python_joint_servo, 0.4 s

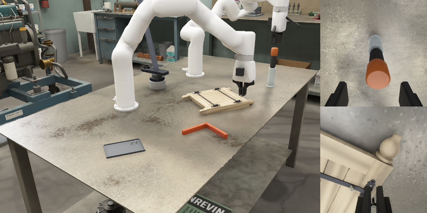R joints 40 32 -4 97 -4 52 -48, 543 0 85, 4 -9 -99, 100 -5 5, 6. L joints 106 -58 -75 100 -56 97 -149, 556 384 271, 0 0 -100, -2 -100 0, 62. Camera 1088 -1303 596, -58 71 -39, 78 62 -3
right.servo_j([0.690, 0.558, -0.071, 1.698, -0.075, 0.911, -0.844])
right.gripper.move(0.006)
left.servo_j([1.843, -1.018, -1.311, 1.752, -0.974, 1.691, -2.595])
left.gripper.move(0.062)

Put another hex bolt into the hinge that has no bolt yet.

right.servo_j([0.705, 0.592, -0.074, 1.667, -0.089, 0.921, -0.823])
right.gripper.move(0.000)
